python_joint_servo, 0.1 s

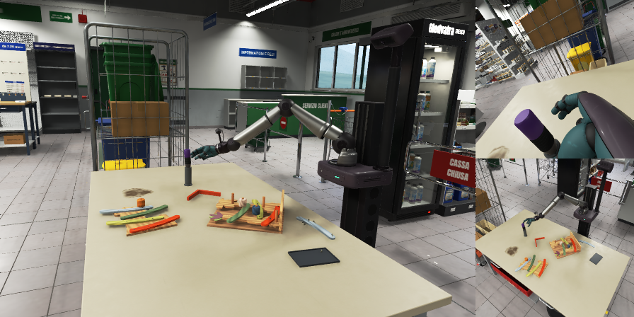R joints 48 62 19 67 21 -19 38, 709 -473 167, 89 0 -46, -1 -100 -1, 71, tips 15 4 124, 23 90 125, 6 90 125, -10 40 66, -21 39 59. Torso joints 642. Base. Camera 1203 1310 573, -38 -90 -22, -92 39 3
arm.servo_j([0.842, 1.091, 0.323, 1.171, 0.365, -0.333, 0.671])
arm.gripper.move(0.071)
arm.move_thumb(0.015, 0.004, 0.124)
arm.move_index(0.023, 0.090, 0.125)
arm.move_middle(0.006, 0.090, 0.125)
arm.move_ring(-0.010, 0.040, 0.066)
arm.move_little(-0.021, 0.039, 0.059)
torso.move(0.642)
base.move(0.000, 0.000, 0.000)

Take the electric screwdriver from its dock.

arm.servo_j([0.815, 1.101, 0.299, 1.137, 0.400, -0.316, 0.659])
arm.gripper.move(0.070)
arm.move_middle(0.006, 0.089, 0.125)
